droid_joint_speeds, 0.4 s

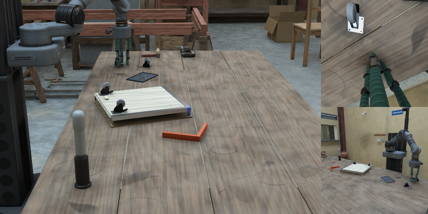R joints -24 -39 54 83 -12 49 37, 403 457 25, -1 2 -100, 21 -98 -2, 38. Torso joints 711. Base. Camera 577 -2079 649, 1 94 -33, 100 -1 -1

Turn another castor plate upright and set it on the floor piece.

[-0.08, -0.26, -0.15, 0.29, -0.81, -0.18, 0.66, 0.78, 0.000, 0.000, 0.000, 0.000]
